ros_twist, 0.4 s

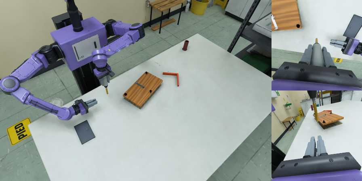R 407 -151 98, 0 97 -24, 100 -1 -1, 10. L 420 -51 250, 1 0 -100, -2 -100 0, 32. Base. Camera 1097 -345 1088, -47 38 -79, 63 78 0

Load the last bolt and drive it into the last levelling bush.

right_twist: {linear: {x: 0.031, y: -0.056, z: -0.014}, angular: {x: -0.83, y: 0.00, z: 0.02}}
right_gripper: {position: 0.010}
left_twist: {linear: {x: 0.071, y: 0.193, z: -0.051}, angular: {x: 0.00, y: 0.00, z: 0.00}}
left_gripper: {position: 0.000}
cmd_vel: {linear: {x: 0.000, y: 0.000}, angular: {z: 0.000}}
